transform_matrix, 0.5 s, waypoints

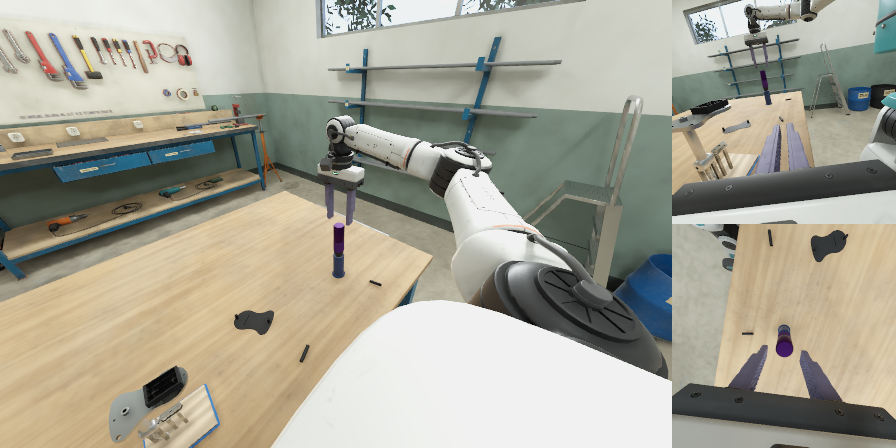R 449 -582 247, 0 0 -100, 100 0 0, 60. L 341 -9 99, 0 -99 -13, -100 0 0, 11. Base. Head -56 33. Camera 120 -74 613, 47 -70 -54, -83 -56 0
right matrix: 0.004 1.000 0.004 0.449 1.000 -0.004 -0.001 -0.582 -0.001 0.004 -1.000 0.247; gripper: 0.060
left matrix: 0.000 -1.000 0.004 0.341 -0.131 -0.004 -0.991 -0.009 0.991 0.000 -0.131 0.099; gripper: 0.011
base: 0.000 0.000 0.000
head: -0.977 0.574

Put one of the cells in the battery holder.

right matrix: 0.006 1.000 -0.001 0.438 1.000 -0.006 0.000 -0.632 0.000 -0.001 -1.000 0.234; gripper: 0.062
left matrix: 0.000 -1.000 0.003 0.341 -0.134 -0.003 -0.991 -0.009 0.991 0.000 -0.134 0.099
head: -0.975 0.575
